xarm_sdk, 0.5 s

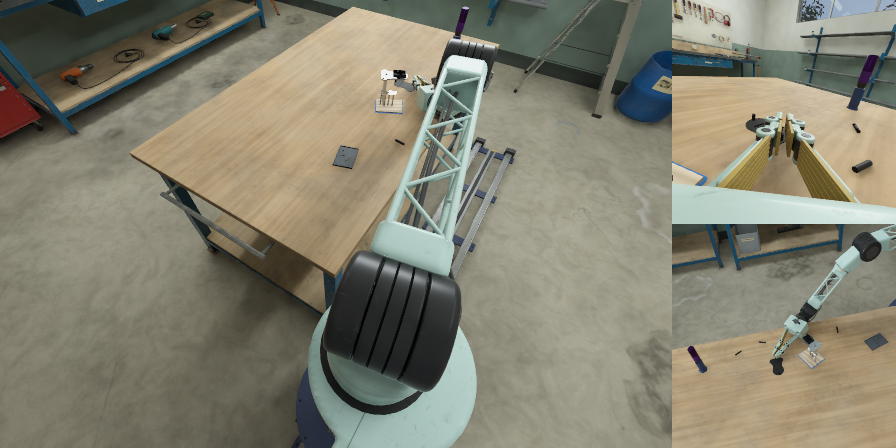R 437 -1220 46, 66 -73 -18, -74 -67 0, 6. Base. Camera 19 149 825, 31 -49 -81, -84 -54 0
arm.set_servo_cartesian([436.6, -1220.3, 46.3, -179.5, -79.9, -48.5])
arm.set_gripper_position(28)
base.move(0.0, 0.0, 0.0)

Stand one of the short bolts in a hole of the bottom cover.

arm.set_servo_cartesian([436.0, -1220.5, 42.0, -179.6, -79.9, -48.4])
arm.set_gripper_position(0)
